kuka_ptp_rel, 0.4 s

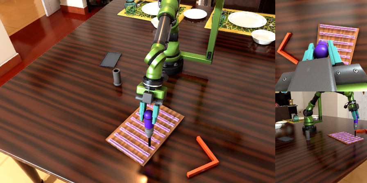R joints -17 33 -7 74 -15 61 -9, 563 108 190, 35 2 -94, 5 -100 0, 35. Camera 1064 321 819, -66 -33 -68, -41 91 -4

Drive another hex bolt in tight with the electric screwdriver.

PTP_REL {A1 -0.11, A2 -0.42, A3 -0.01, A4 0.81, A5 0.07, A6 -0.47, A7 0.24}
GRIP(0.0)
